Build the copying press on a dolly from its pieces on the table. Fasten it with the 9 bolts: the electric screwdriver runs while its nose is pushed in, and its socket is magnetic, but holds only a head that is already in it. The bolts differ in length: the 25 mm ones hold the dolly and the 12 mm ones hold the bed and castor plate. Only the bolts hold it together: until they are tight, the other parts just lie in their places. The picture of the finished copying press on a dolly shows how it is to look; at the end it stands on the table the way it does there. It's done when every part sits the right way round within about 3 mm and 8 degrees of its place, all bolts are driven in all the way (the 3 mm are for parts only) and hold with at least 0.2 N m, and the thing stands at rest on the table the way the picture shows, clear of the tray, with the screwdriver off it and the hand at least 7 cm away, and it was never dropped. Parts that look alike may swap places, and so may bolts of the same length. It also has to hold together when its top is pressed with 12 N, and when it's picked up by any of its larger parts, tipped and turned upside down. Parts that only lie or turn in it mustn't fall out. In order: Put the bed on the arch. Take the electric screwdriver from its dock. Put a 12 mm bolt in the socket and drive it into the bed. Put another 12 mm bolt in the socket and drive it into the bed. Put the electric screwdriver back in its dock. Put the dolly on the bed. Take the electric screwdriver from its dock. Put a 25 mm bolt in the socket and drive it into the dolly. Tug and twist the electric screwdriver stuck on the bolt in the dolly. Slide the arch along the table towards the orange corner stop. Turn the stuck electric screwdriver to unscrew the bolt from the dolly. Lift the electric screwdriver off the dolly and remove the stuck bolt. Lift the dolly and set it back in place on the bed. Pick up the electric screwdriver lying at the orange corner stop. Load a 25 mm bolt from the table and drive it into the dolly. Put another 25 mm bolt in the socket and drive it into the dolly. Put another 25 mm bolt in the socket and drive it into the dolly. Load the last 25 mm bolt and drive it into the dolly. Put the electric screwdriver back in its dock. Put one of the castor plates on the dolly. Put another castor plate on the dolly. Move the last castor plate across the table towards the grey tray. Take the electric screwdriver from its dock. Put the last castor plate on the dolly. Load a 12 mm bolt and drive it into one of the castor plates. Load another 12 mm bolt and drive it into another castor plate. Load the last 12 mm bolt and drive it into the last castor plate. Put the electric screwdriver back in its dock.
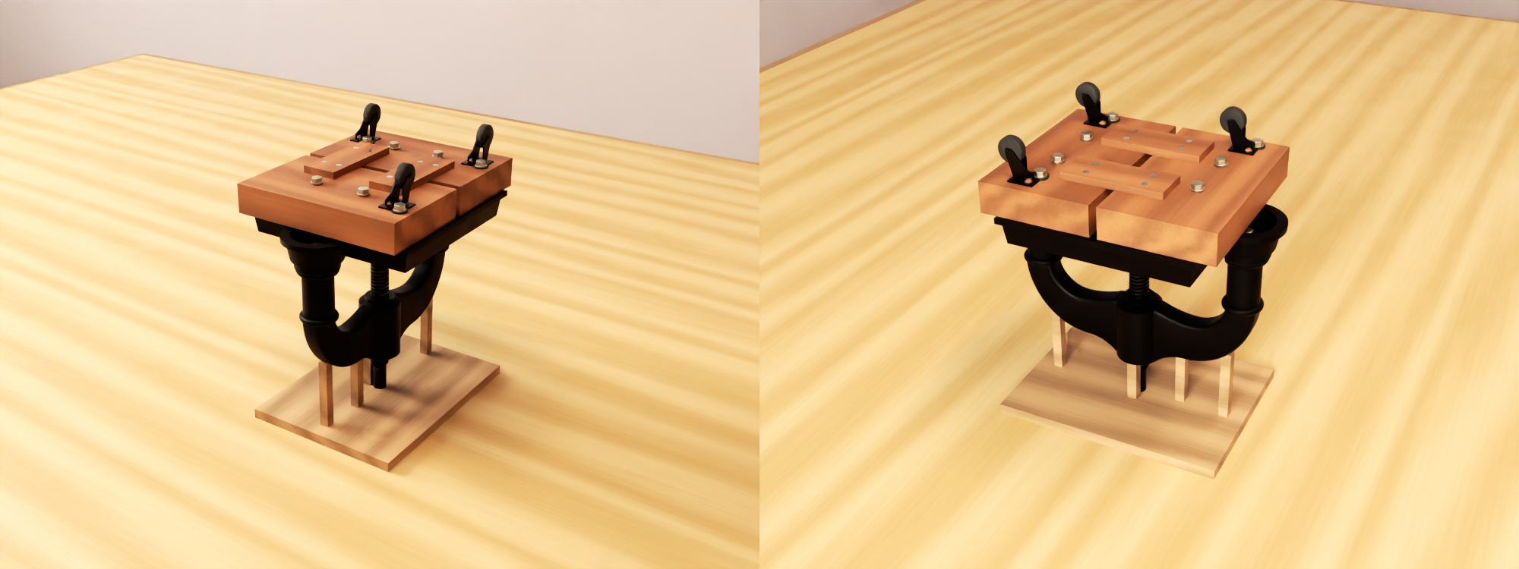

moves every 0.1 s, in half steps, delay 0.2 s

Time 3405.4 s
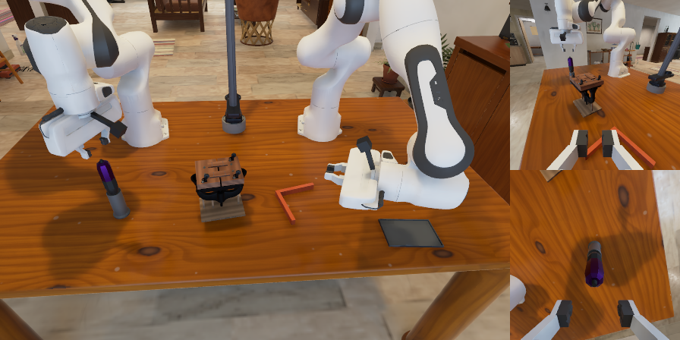C539 R403603404502600499467500406050e351508504 L547613395407508536536500593015e577527457

R500498500
hold
hold
hold
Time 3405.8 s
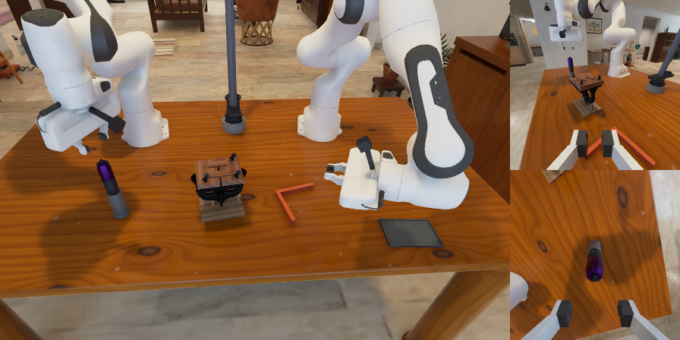C539 R403602404501600499466500406050e351508504 L547613395407508536536500593015e577527457

hold
hold
hold
hold
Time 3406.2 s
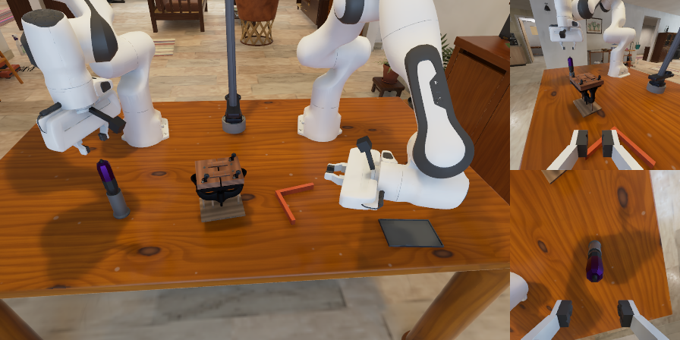C539 R403602404501600500466500406050e351508504 L547613395407508536536500593015e577527457

hold
hold
hold
hold
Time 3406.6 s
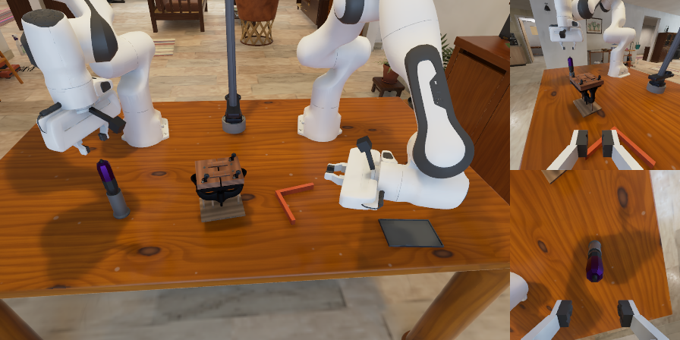C539 R403602404501600500466500406050e351508504 L547613395407508536536500593015e577527457

done
